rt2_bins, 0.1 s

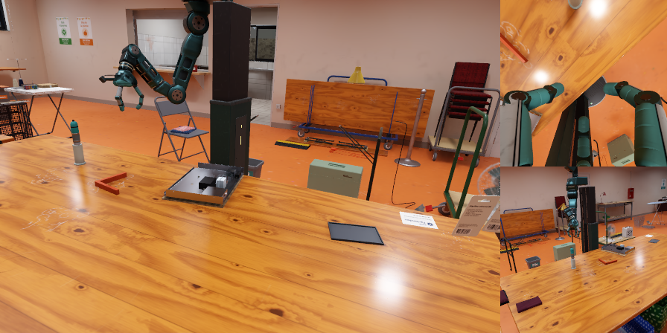R 263 288 249, 0 0 -100, 25 -97 0, 70, tips 0 -43 151, 38 22 151, -37 22 151. Base. Camera -831 1350 494, 38 -86 -34, -91 -42 5

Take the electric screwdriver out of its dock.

0 128 128 128 128 128 128 134 128 128 128 128 128 128 128 128 128 131 128 128
